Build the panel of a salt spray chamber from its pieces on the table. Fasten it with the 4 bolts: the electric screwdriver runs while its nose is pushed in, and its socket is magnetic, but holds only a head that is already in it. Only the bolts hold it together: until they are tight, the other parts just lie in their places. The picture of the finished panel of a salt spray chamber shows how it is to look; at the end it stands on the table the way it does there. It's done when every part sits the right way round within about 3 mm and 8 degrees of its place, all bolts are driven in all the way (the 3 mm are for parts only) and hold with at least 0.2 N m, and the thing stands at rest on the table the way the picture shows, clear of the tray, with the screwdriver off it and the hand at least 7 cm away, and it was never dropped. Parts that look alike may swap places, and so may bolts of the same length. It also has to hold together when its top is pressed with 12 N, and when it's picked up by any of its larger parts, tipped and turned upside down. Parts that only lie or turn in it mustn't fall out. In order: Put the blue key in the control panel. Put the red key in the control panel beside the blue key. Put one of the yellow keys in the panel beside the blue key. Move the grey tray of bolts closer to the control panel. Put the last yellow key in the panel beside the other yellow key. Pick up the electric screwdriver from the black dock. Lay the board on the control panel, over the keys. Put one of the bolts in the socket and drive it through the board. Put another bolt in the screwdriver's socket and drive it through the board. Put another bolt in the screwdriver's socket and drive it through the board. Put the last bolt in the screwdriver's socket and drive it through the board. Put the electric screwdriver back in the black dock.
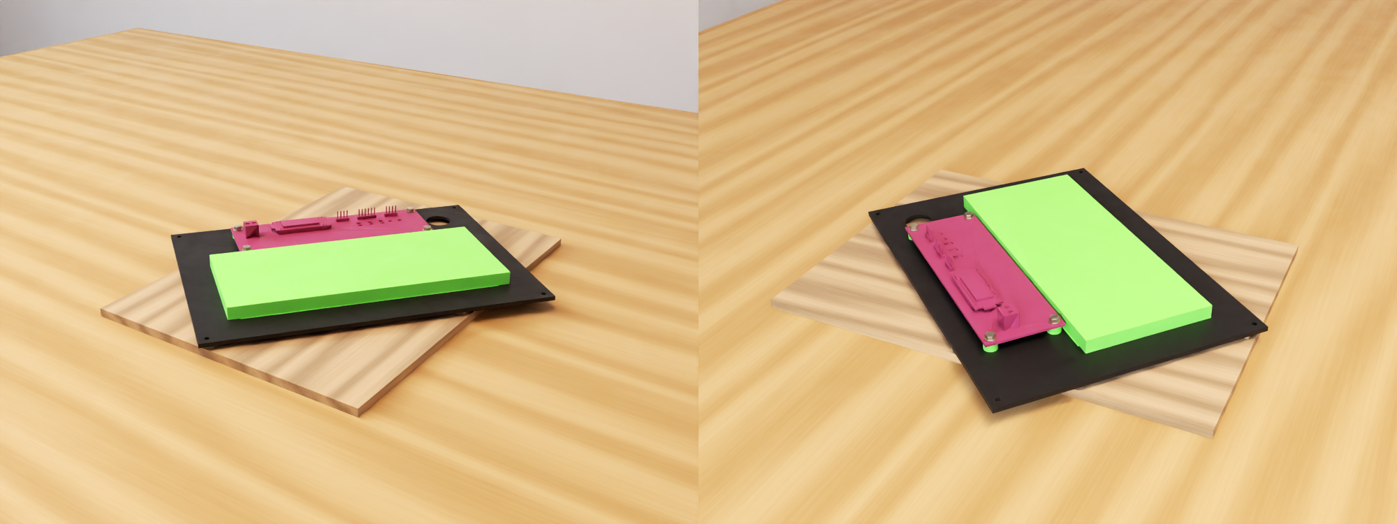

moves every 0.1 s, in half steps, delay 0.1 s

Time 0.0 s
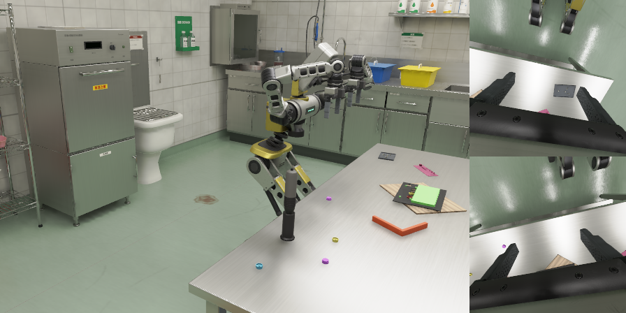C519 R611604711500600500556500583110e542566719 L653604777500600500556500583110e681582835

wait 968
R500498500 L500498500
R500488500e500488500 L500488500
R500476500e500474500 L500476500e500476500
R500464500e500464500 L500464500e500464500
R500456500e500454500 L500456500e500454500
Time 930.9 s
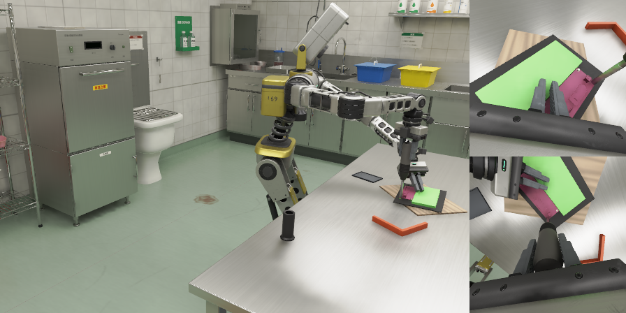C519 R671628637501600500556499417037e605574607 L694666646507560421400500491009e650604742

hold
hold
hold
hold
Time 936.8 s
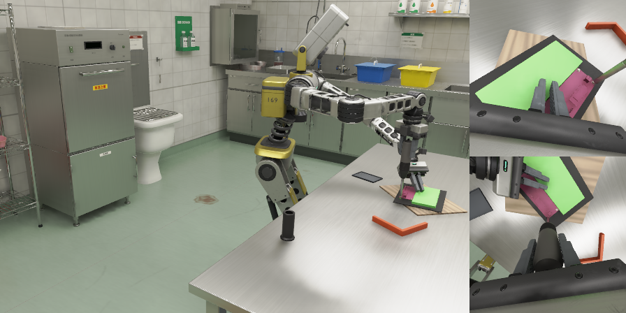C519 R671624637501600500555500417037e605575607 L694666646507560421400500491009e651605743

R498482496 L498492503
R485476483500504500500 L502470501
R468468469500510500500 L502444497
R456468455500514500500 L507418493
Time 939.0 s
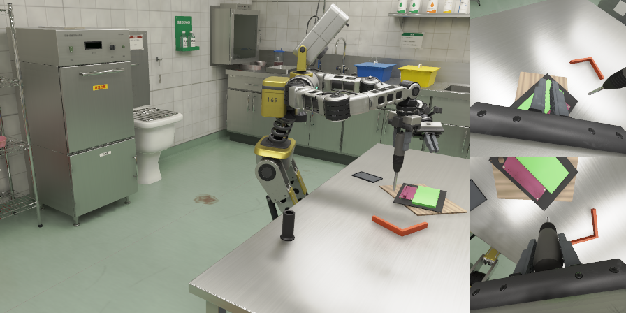C519 R657615623501600500543500410037e589573600 L699622640505561421400499493009e660576745

R456498465500512500500 L461500451500510500500 B500500447
R455496470500510500500 L458500455500510500500 B500500438
R460496477500508500500 L463498462501510498500 B500500432
R467496485500508500500 L469498471500508500500 B500500428
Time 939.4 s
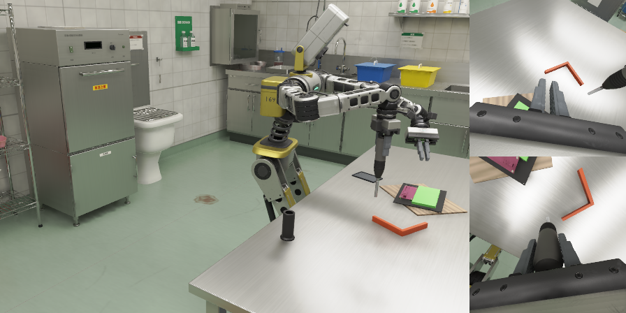C519 R631615605501600500521500402037e560573597 L676622612487561422401499516009e654579721

R475498490 L476500481500504500500 B500500426
R485498497499502502500 L486500493e481512489 B500500428
R499496502 L500500500 B500500433
R514496505500498500500 L517500507e522498510 B500500441
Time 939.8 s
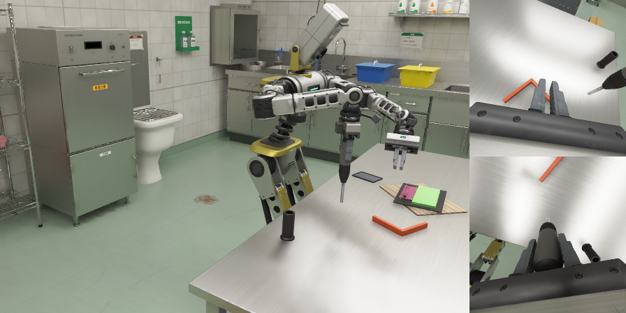C519 R597615592501600500495500400037e526573602 L641622587467562429409499541009e641581697

R525498505500496500500e523506494 L528500512500496500500 B500500451
R535496505500492500500 L543500519500492500500 B500500464
R547494505500490500500 L549496521499490502500 B500500477
R555500508500490500500 L558502525500488500500 B500500490
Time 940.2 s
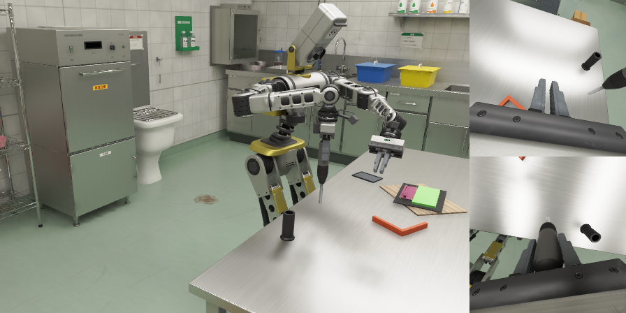C519 R581614589501600500483500401037e512573608 L625622579459562433414500552009e644580688

R555498508500490500500 L558500525500490500500
R543496508500490500500 L547500523500492500500e544480525
R528496505 L529498515500494500500
R511498502500498500500 L510500507
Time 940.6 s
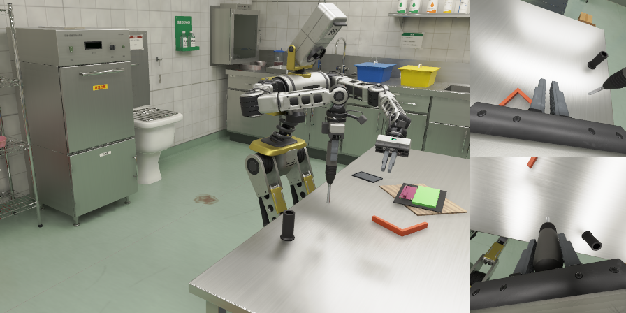C519 R589615591501600500489500401037e520572606 L634622583463562430411499546009e655576693

R502498501 L503502502
hold
R502496501
hold
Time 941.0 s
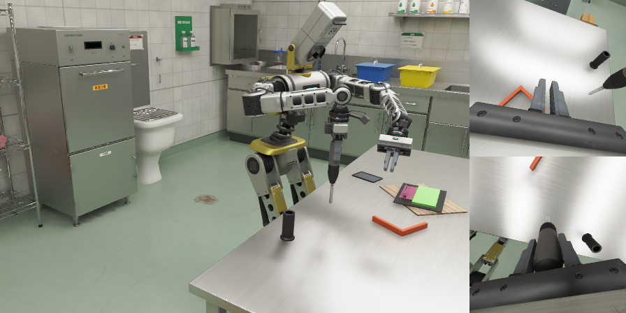C519 R591615591501600500490500400037e521572606 L635622584464562430411500545009e657575694

hold
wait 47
R495494497
R485492490
R468486476
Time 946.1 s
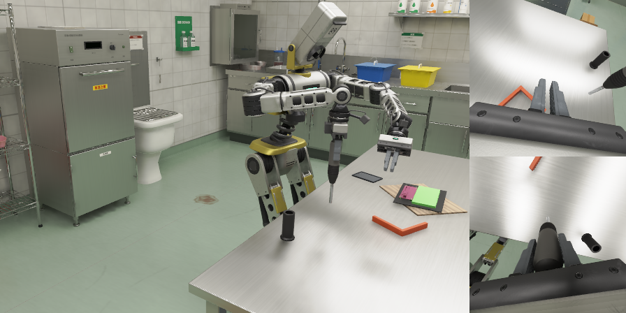C519 R590614590501600500490500400037e520572606 L635622584464562430411500545009e657576694

R449480461
R436476449500498500500
R429474444
R426472442499498502500
